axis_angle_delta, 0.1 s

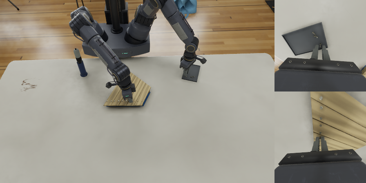R 562 105 50, 0 15 -99, -100 -9 -1, 6. L 351 449 36, 0 0 -100, 76 -65 0, 12. Base. Camera 1290 173 1011, -63 -2 -77, 1 100 -4

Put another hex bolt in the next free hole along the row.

right position: 0.0 0.0 0.0; rotation: 0.84 0.53 -0.12 0.2; gripper: 0.0
left position: 0.1 0.1 -0.4
base: 0.0 0.0 0.0
